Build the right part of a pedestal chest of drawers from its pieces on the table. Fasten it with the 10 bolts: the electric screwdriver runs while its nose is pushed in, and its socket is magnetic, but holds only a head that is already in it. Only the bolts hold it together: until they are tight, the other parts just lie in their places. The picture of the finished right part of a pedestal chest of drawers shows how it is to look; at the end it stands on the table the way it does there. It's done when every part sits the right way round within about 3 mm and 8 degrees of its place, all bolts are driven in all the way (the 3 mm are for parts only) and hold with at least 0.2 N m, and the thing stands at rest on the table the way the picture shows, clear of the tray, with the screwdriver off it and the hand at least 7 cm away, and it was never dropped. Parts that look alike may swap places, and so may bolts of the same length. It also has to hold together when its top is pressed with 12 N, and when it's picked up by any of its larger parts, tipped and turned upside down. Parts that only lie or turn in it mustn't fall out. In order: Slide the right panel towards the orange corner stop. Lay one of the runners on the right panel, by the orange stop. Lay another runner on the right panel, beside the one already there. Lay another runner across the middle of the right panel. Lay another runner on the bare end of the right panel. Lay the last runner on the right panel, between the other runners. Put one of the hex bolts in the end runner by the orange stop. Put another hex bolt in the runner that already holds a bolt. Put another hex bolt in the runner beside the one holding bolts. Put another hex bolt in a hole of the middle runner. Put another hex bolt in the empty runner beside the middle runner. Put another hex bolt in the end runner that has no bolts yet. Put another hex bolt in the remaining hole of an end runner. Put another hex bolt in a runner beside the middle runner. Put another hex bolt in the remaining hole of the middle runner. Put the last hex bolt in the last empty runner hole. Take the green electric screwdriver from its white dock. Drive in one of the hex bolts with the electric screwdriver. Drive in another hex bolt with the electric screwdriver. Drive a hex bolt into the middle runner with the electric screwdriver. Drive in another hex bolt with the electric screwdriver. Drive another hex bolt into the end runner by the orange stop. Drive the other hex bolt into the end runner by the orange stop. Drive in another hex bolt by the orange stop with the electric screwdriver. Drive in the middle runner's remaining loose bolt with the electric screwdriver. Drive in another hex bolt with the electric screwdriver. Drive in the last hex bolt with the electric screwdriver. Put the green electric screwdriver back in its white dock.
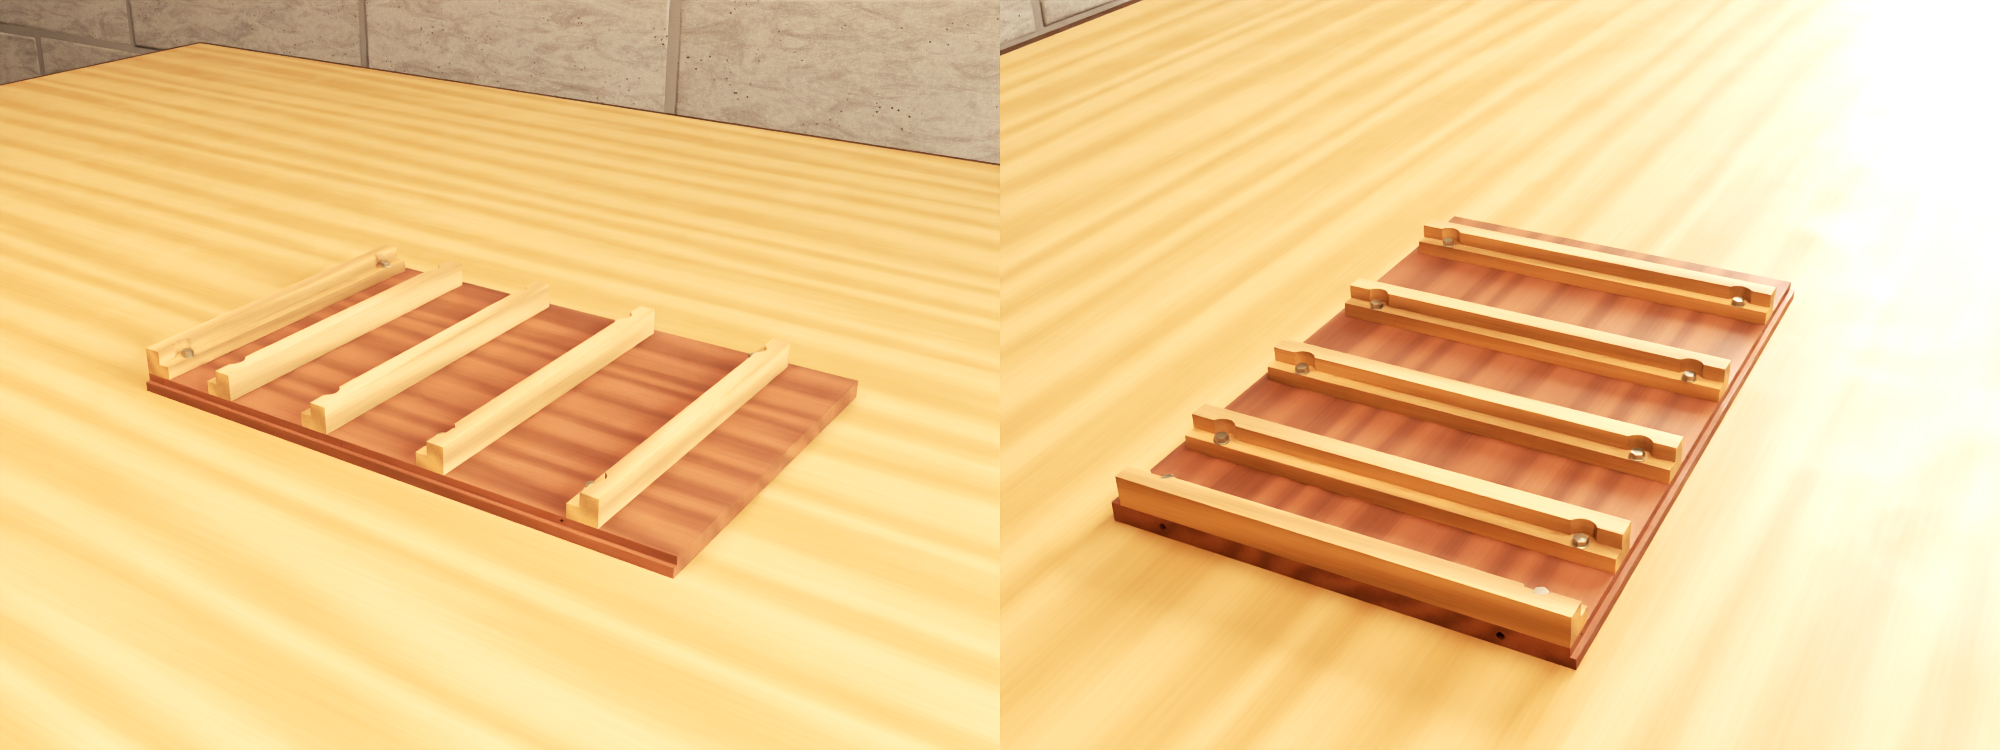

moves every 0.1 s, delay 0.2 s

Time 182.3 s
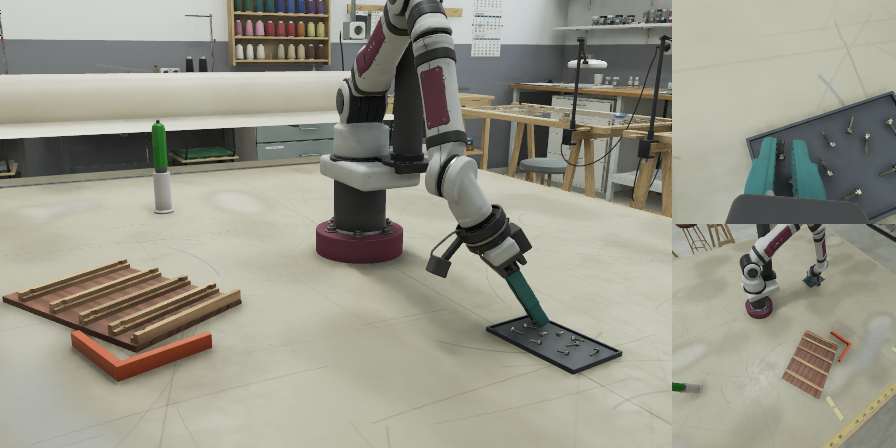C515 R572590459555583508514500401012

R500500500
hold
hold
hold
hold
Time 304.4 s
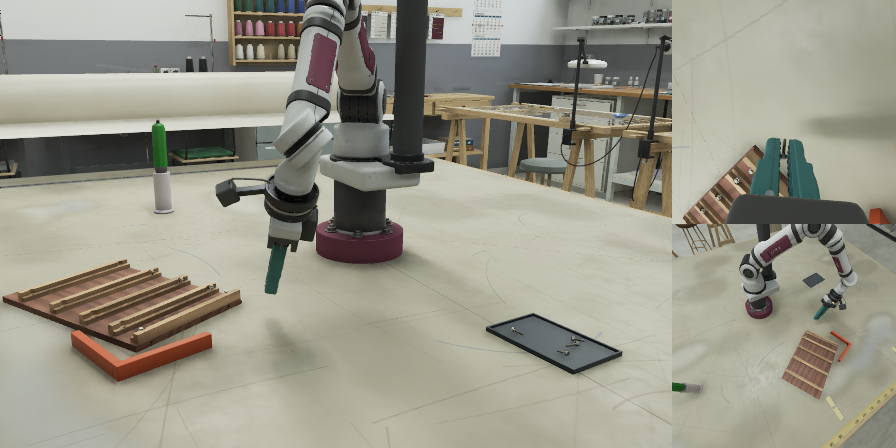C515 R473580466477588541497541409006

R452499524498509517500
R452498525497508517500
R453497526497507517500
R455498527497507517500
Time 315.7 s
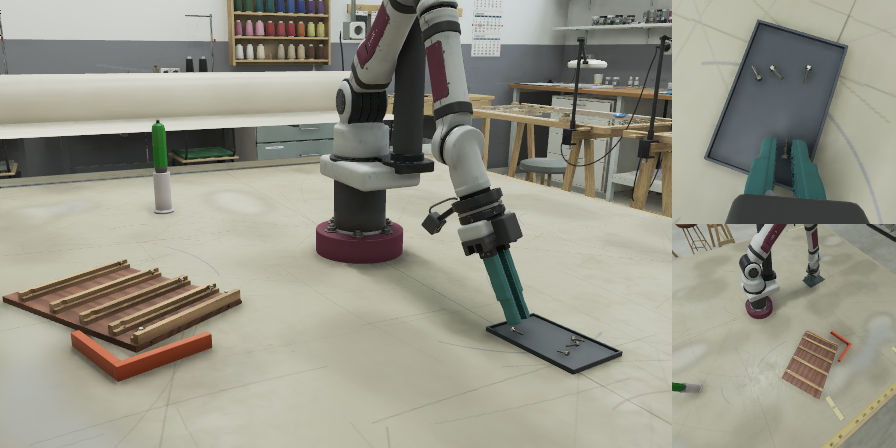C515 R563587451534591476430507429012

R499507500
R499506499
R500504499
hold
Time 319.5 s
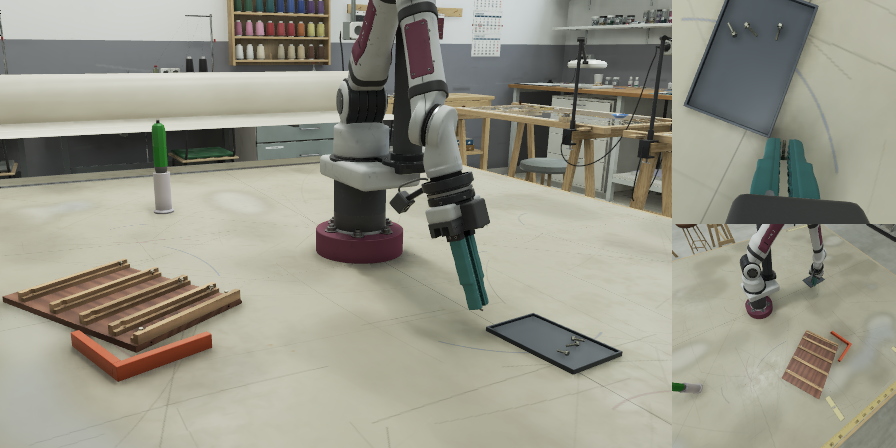C515 R546582453525595483432505427006

R448500509507498512500
R447499509507498512500
R446498509507499512500
R446498509507499512500
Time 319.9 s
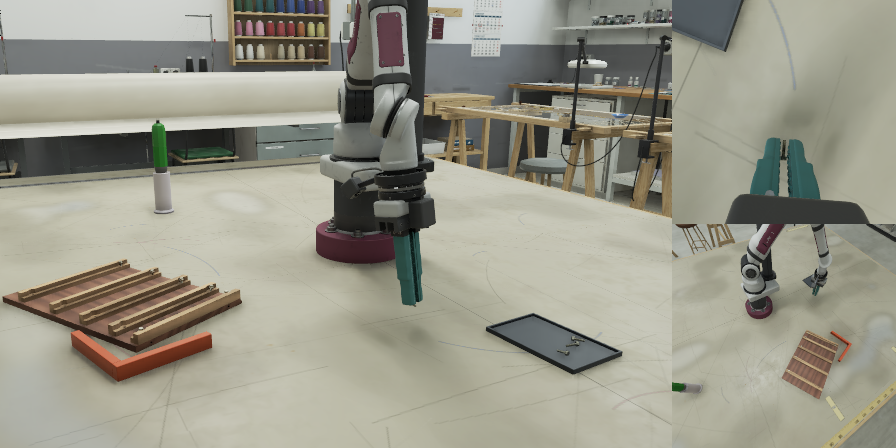C515 R521581457508600495434501425006

R447499508507498512500
R448499508508498512500
R450499508508498512500
R450500507507498512500
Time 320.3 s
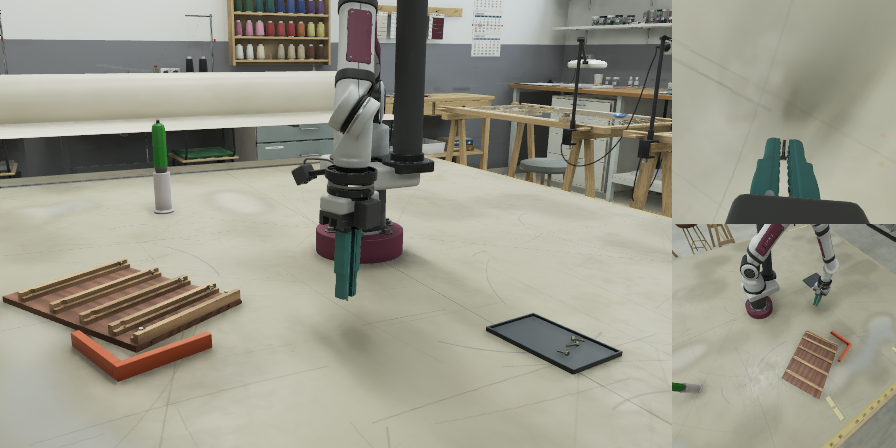C515 R498581460492600505435499424006

R449500506507499511500
R448500507507499511500
R448500508508498511500
R447499507508498511500
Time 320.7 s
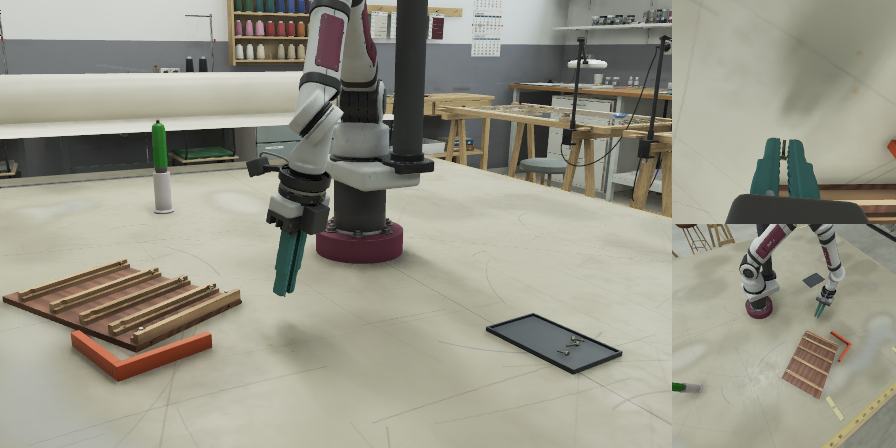C515 R475580463477596515437497422006

R447499507508498511500
R446499508507498511500
R446499508507498511500
R447499508508498511500
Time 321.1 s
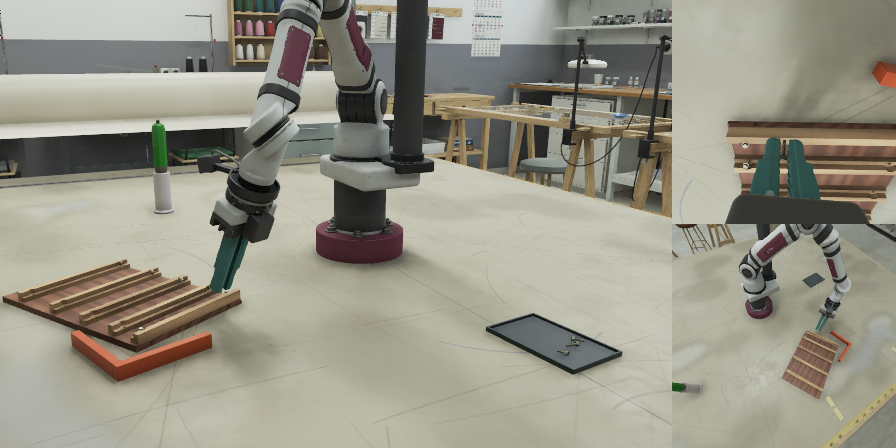C515 R455580465465590524439497421006

R448499508508498511500
R450498508508498511500
R451497507508498511500
R450496506508498511500
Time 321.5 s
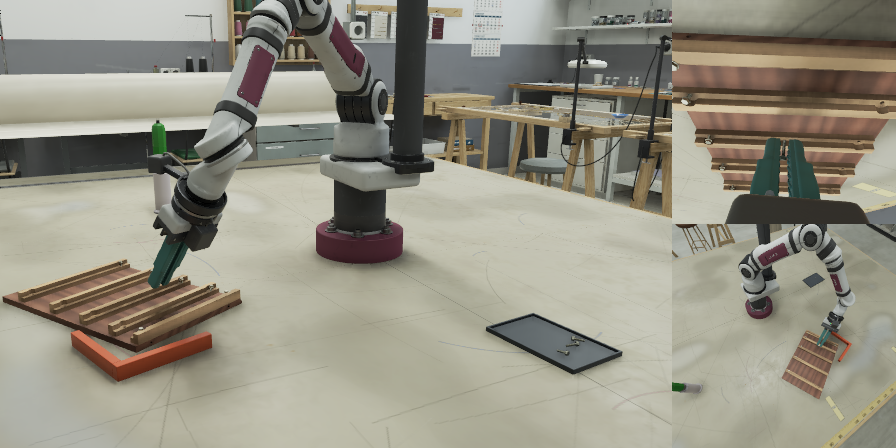C515 R432579469452581533441497419006

R448498505508498510500
R448500506508498510500
R451501508507497510500
R456503508507497509500
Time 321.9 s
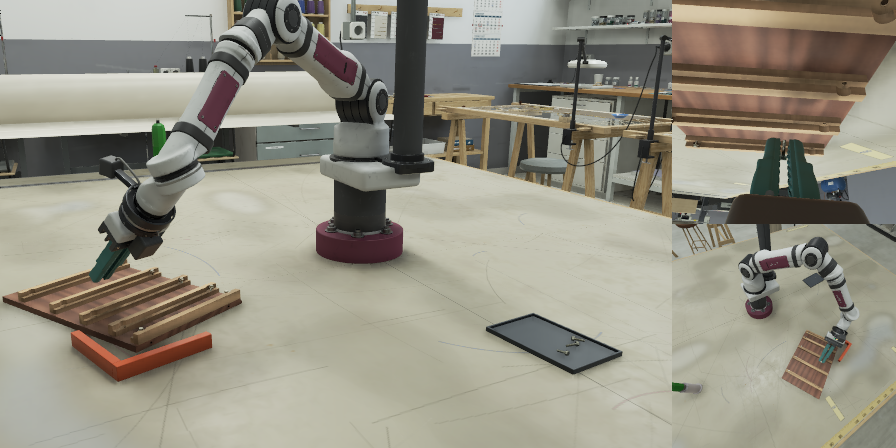C515 R409578471440569541443499418006

R462507507506498508500
R471510504505499506500
R482513503503499504500
R491513501
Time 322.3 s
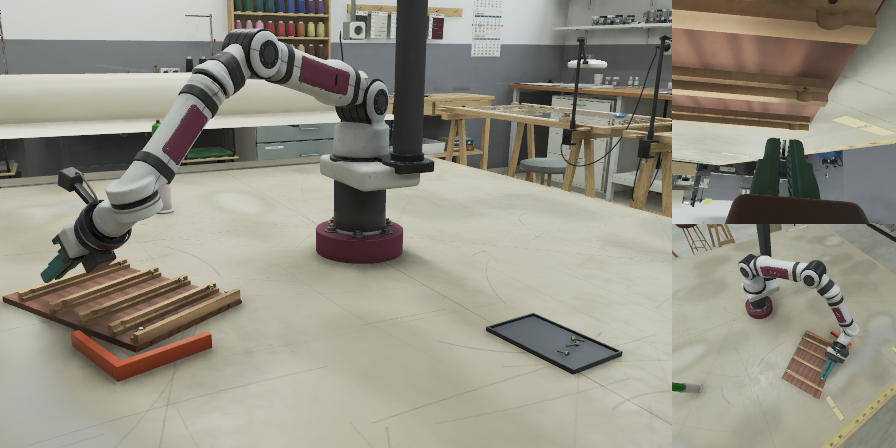C515 R390580475431556546444500417006

R496511500
R498507500
R500504501
hold
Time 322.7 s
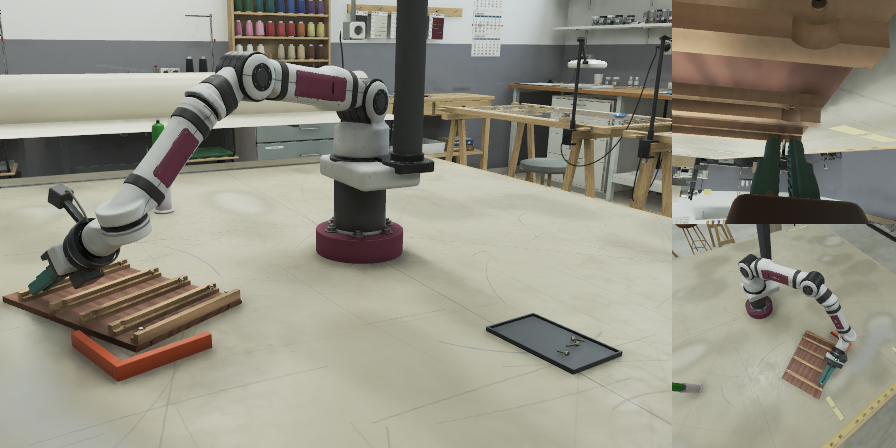C515 R387584475430554546445500417006

hold
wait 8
R499499500
R498499501
R497500502
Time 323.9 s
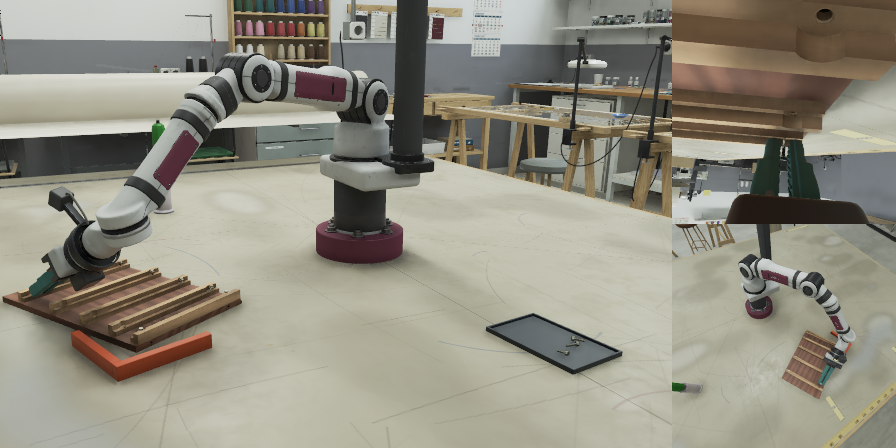C515 R387585475430554546445500416006

R495500503
R494500503
R495501502
R496501502
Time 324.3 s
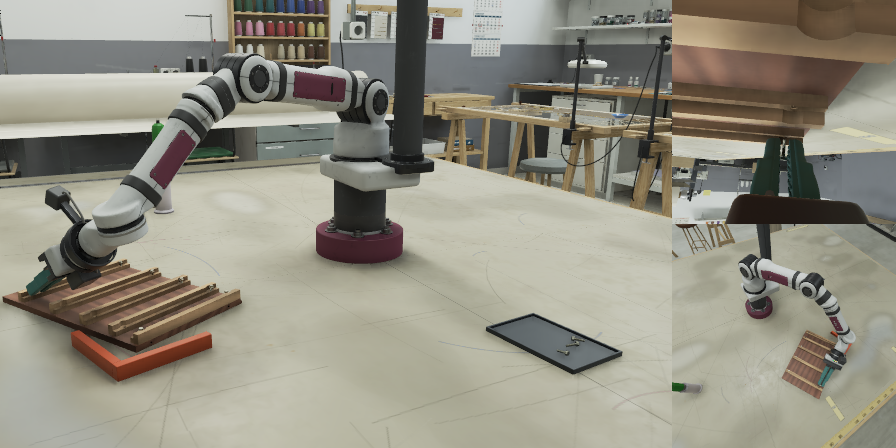C515 R386585476430554546445500417006

R497501502
R499502501
R500502500
hold
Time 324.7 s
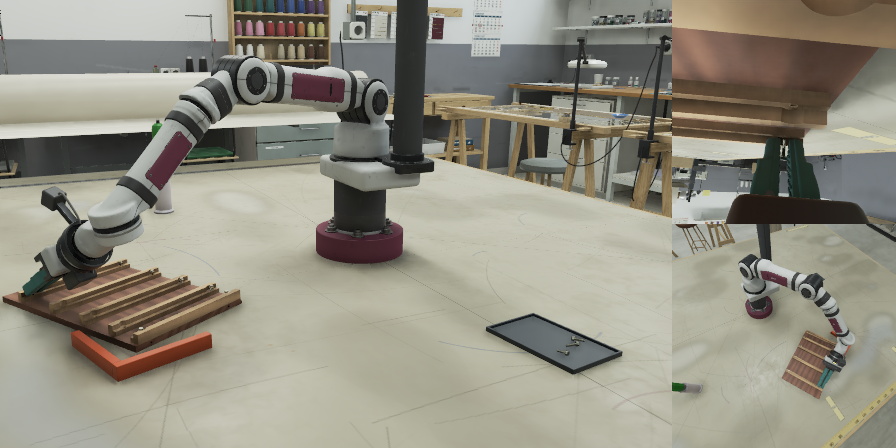C515 R384586477430554546445500416006

R500502500
R501503500
R501503500
R500500500
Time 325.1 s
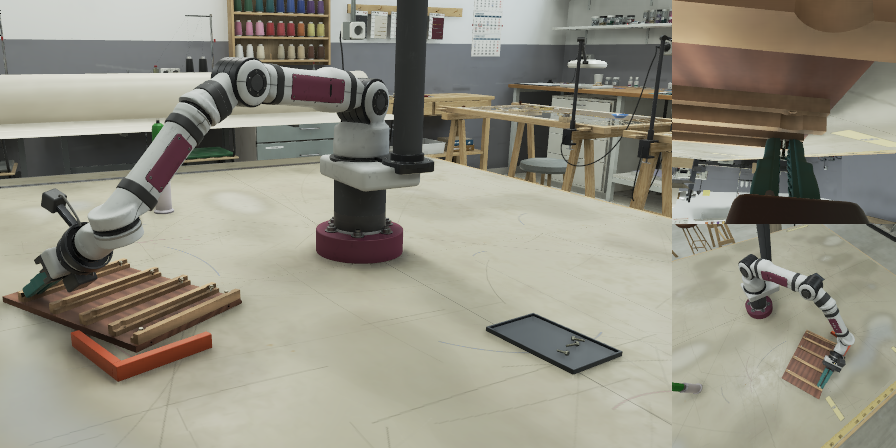C515 R384586477430554546445500417006

hold
hold
hold
hold
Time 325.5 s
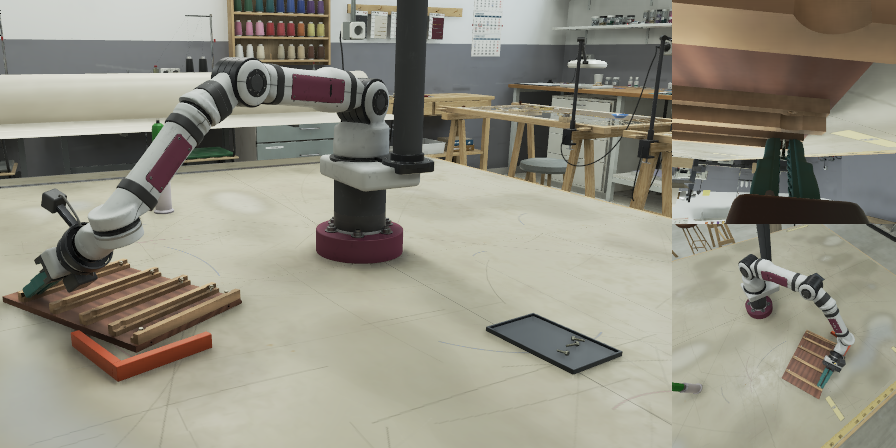C515 R384586477430554546445500417006

hold
hold
hold
hold
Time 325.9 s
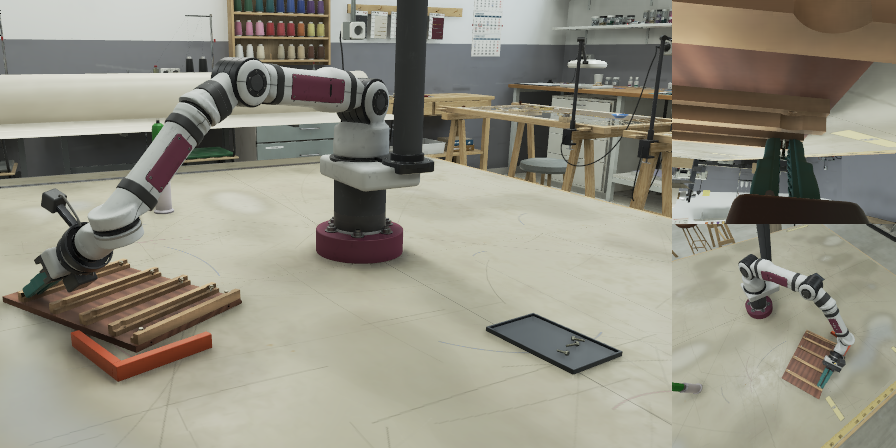C515 R384586477430554546445500417006

hold
hold
hold
R501499500
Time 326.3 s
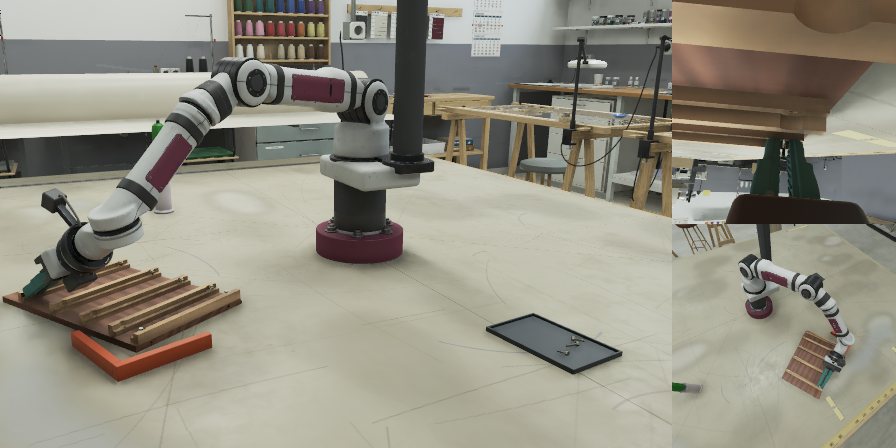C515 R384586477430554546445500417006

hold
R500499500
hold
R500500500
R500501500
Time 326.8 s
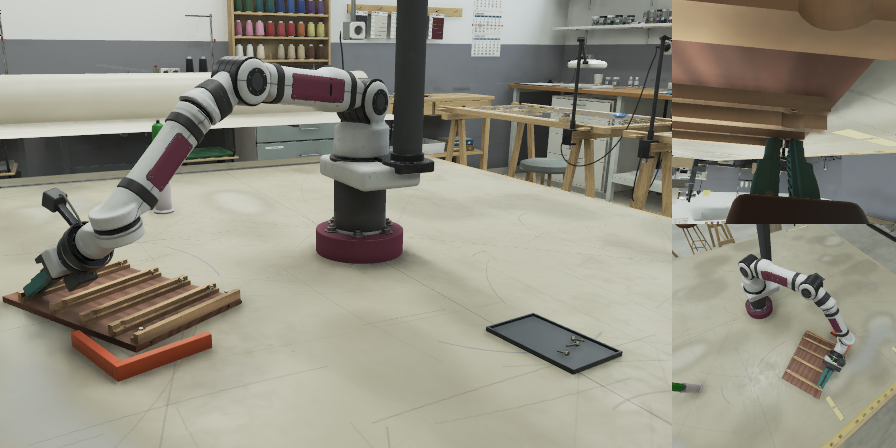C515 R384586477430554546445500417006

R501502500
R501503500
R500503499
R499503499
hold
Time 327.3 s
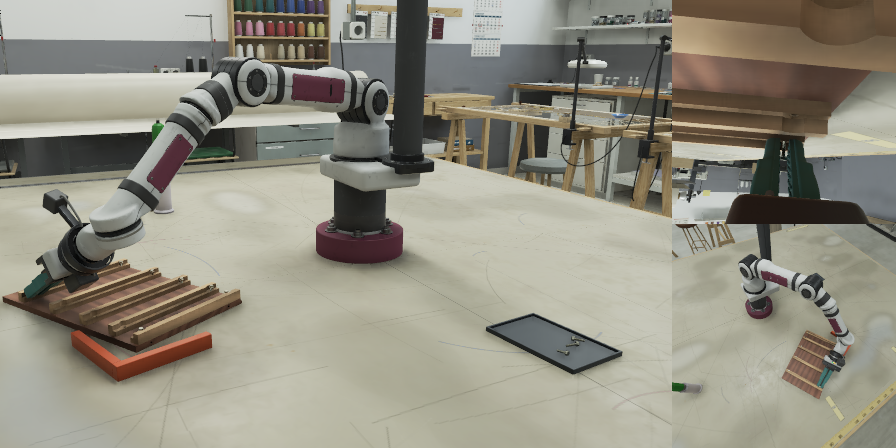C515 R384587477430554546445500417006

hold
hold
hold
hold
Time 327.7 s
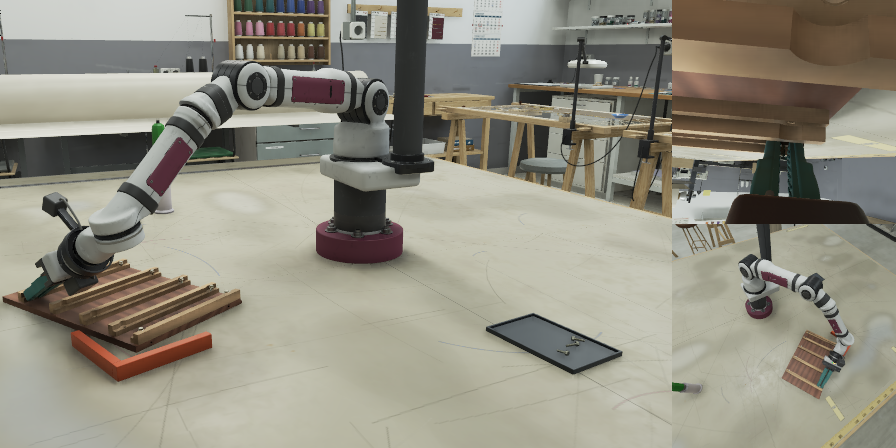C515 R384587477430554546445500417006

hold
hold
hold
hold
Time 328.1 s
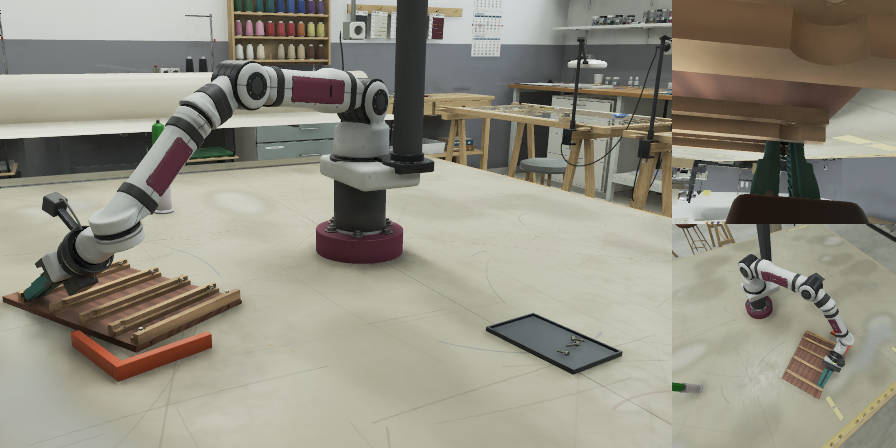C515 R384587477430554546445500417006

hold
hold
hold
hold
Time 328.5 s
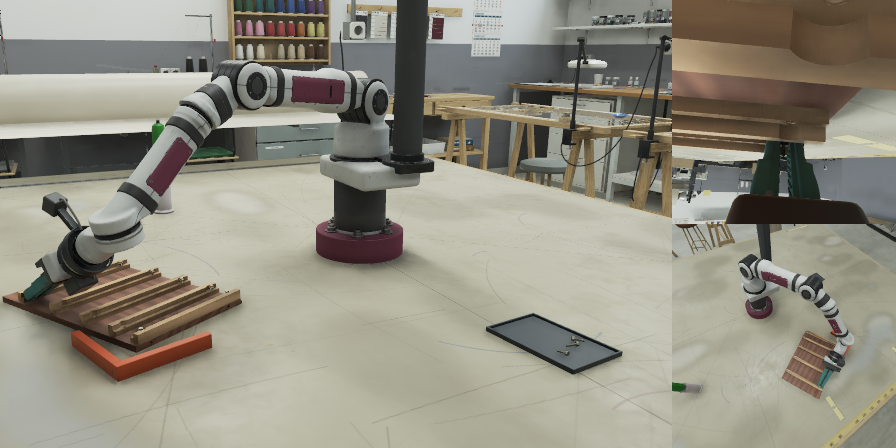C515 R384587477430554546445500417006

hold
hold
hold
hold
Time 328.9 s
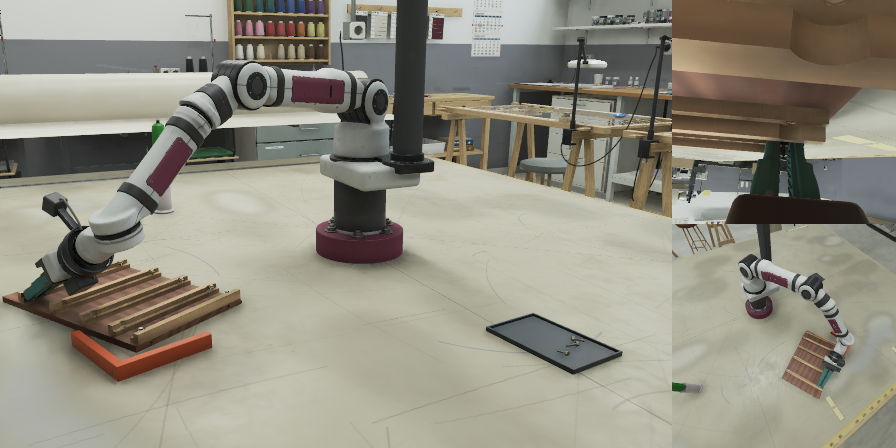C515 R384587477430554546445500417006

hold
hold
hold
hold
